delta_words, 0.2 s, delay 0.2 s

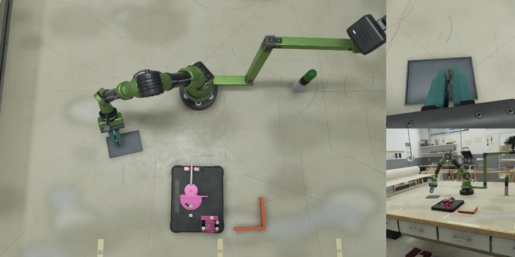R -315 1298 184, 8 74 -66, -95 -15 -28, 14. Camera 1364, 1 98 18, 100 -1 0

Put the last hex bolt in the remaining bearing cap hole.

R right 50 up 35 near 45 tipnear 1 ccw 26 tipleft 18 close 14
